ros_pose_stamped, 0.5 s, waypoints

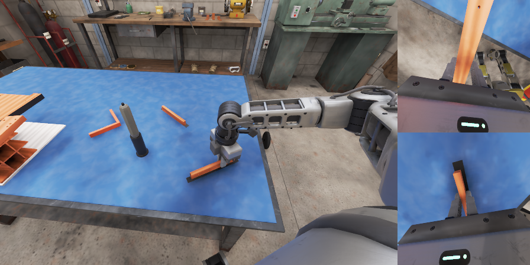R 379 -236 795, 0 0 -100, -100 -3 0, 12. L 385 284 1050, 0 0 -100, -31 -95 0, 34. Base. Head -23 45. Camera 115 -32 1264, 65 -28 -71, -40 -92 0
right_pose: {position: {x: 0.3795, y: -0.2365, z: 0.7949}, orientation: {x: 0.717, y: -0.697, z: -0.001, w: 0.002}}
right_gripper: {position: 0.0116}
left_pose: {position: {x: 0.3854, y: 0.2835, z: 1.0502}, orientation: {x: 0.987, y: -0.158, z: -0.001, w: 0.001}}
left_gripper: {position: 0.0337}
base: {forward: 0.0000, left: 0.0000, turn_left: 0.000}
head: {pan: -0.409, tilt: 0.784}

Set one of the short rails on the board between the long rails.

right_pose: {position: {x: 0.3819, y: -0.2475, z: 0.9001}, orientation: {x: 0.718, y: -0.696, z: -0.002, w: -0.001}}
right_gripper: {position: 0.0000}
left_pose: {position: {x: 0.3855, y: 0.2837, z: 1.0502}, orientation: {x: 0.987, y: -0.158, z: 0.000, w: 0.001}}
left_gripper: {position: 0.0239}
